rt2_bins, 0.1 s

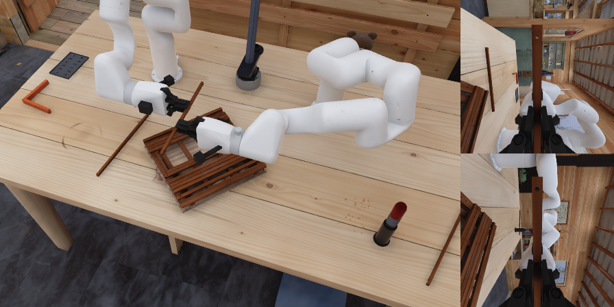R 409 -92 228, 0 100 -1, 0 1 100, 11. L 488 -46 227, -1 -100 0, 0 0 100, 11. Camera 1209 348 1122, -59 -21 -78, -32 95 -1

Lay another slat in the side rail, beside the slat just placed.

0 128 128 128 128 128 128 181 128 128 128 128 128 128 255
